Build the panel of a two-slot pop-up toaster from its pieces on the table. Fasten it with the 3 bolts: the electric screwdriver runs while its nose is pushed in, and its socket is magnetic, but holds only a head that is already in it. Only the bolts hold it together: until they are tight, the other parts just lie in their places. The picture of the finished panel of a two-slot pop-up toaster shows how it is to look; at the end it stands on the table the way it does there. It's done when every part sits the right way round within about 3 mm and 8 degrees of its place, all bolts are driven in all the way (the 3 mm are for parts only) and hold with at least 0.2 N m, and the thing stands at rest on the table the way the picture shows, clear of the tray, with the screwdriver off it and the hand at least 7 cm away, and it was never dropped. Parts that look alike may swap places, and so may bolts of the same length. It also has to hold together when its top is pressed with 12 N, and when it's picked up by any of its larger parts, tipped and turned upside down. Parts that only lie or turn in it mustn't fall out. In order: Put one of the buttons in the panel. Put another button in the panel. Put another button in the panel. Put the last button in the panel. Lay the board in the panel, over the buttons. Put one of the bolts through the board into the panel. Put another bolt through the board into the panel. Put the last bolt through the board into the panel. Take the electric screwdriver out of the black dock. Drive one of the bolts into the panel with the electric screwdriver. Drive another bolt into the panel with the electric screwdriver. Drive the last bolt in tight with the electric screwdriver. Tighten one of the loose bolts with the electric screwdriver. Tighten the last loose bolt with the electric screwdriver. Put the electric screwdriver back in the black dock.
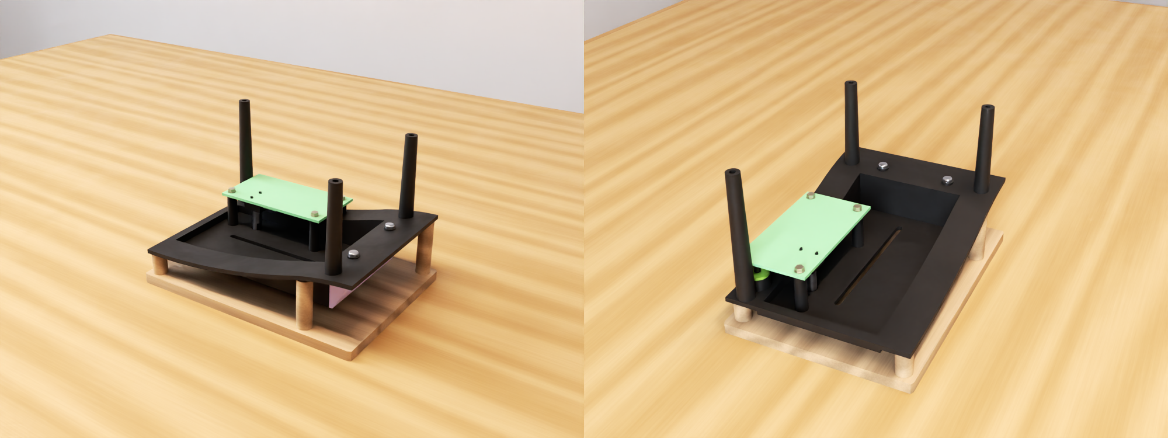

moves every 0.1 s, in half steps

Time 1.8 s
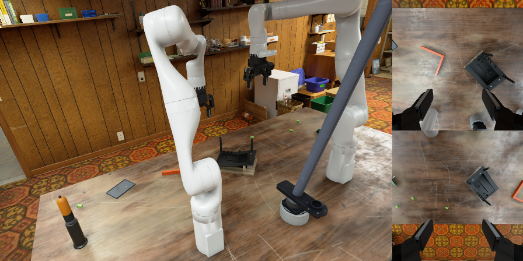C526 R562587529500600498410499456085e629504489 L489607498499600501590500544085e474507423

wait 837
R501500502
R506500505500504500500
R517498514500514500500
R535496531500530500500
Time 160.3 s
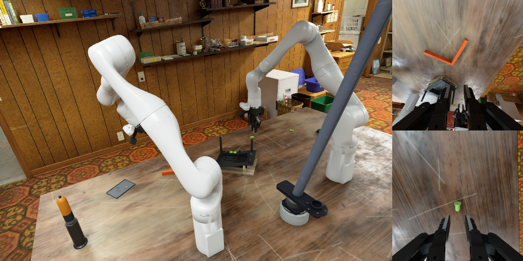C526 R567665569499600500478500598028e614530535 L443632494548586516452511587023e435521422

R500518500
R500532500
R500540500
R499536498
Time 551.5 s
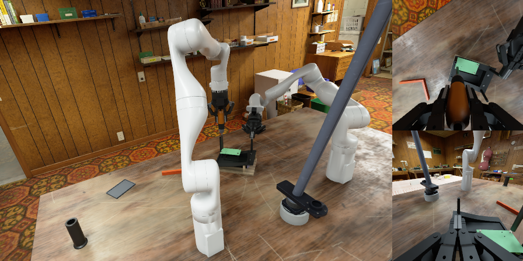C526 R552642511469520407405500532000e643588569 L515618516500600501600500494030e487516446

hold
hold
hold
hold
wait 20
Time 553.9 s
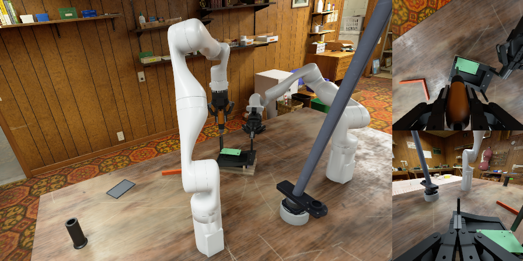C526 R552642511469520407405500532000e643588569 L515618516500600501600500494030e487516446

hold
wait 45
L498502499
L494506495
L492510494
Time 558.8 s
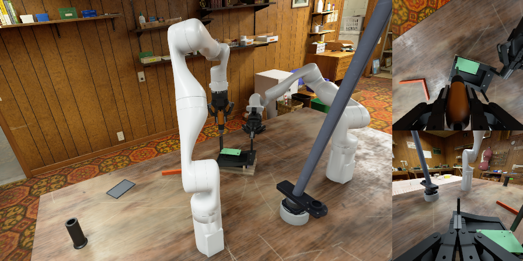C526 R552642511469520407405500532000e643588569 L514619516500600501600500494030e486516446

L492510494
L494510495
L498508499
L498508501
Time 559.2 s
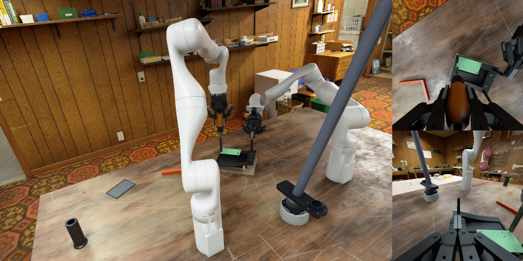C526 R552642511469520407405500532000e643588569 L513621515500600501600500494030e486515445

L500510500
L500512500
L500516500
L499516498
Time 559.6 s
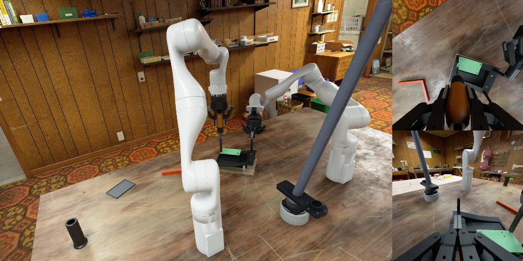C526 R552642511469520407405500532000e643588569 L513622515500600501600500494030e486516446

L499518498
hold
hold
hold
